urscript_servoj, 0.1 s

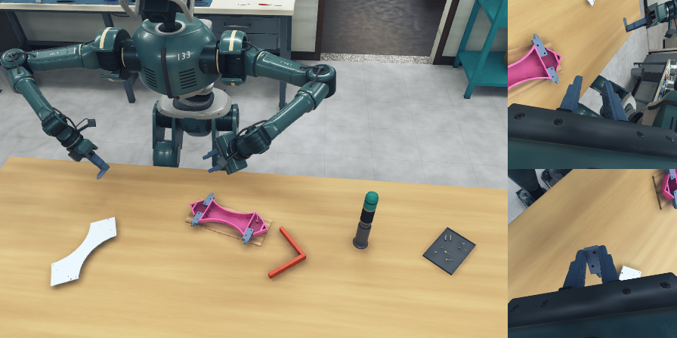R joints 96 77 -114 124 -74 54 -116, 343 -220 115, 0 51 -86, 46 77 45, 21. L joints 100 66 -103 104 -40 68 -17, 408 184 233, -17 -74 -66, -60 -45 66, 32. Torso joints 361. Base. Camera 1276 463 1123, -69 -12 -72, -13 99 -4
servoj([1.6824, 1.3462, -1.9933, 2.1717, -1.2995, 0.9338, -2.0184]) # right
rq_move(207) # right
servoj([1.7411, 1.1456, -1.8038, 1.8107, -0.6905, 1.1881, -0.2955]) # left
rq_move(181) # left
set_torso([0.361])
set_base([0.000, 0.000, 0.0000])

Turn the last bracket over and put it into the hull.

servoj([1.6068, 1.2770, -1.9382, 2.1113, -1.0377, 0.7891, -1.9468]) # right
rq_move(221) # right
servoj([1.5383, 1.1387, -1.7168, 1.8304, -0.5661, 1.0014, -0.7007]) # left
rq_move(174) # left
